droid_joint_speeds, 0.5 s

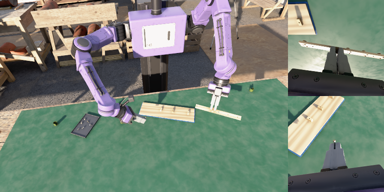R joints 102 42 49 77 2 -64 80, 568 -163 72, -4 74 -67, 93 27 24, 2. L joints 141 0 1 102 33 -26 -48, 577 198 111, 32 -19 -93, 53 85 1, 7. Torso joints 680. Base. Camera 1143 -174 779, -73 4 -68, 11 99 -7

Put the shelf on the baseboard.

[-0.41, -0.38, 0.31, -0.33, 0.56, -0.03, 0.07, 1.00, 0.15, -0.09, 0.56, 0.53, 0.04, 1.00, 0.01, 0.94, 0.000, 0.000, 0.000, 0.000]
